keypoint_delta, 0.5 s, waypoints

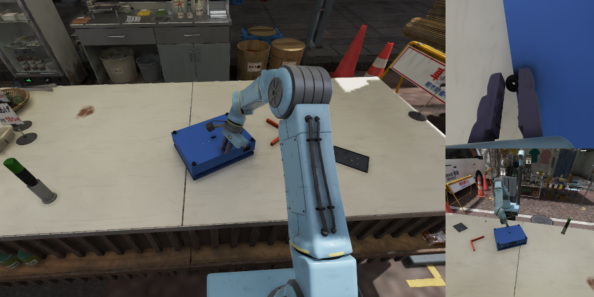R 5 593 577, -34 91 -23, -55 0 83, 16. Base. Camera 704, 0 72 70, 100 0 0

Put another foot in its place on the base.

R496505507495499505501499497 B500500500
